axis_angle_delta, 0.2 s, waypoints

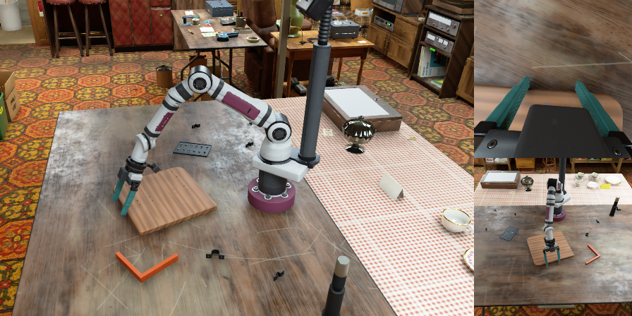R 342 -408 23, 39 -22 -89, -46 -89 1, 80. Camera 1142 506 932, -74 -42 -52, -51 86 3

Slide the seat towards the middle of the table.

position: -1.1 0.9 -0.2; rotation: 0.81 0.45 -0.38 0.7
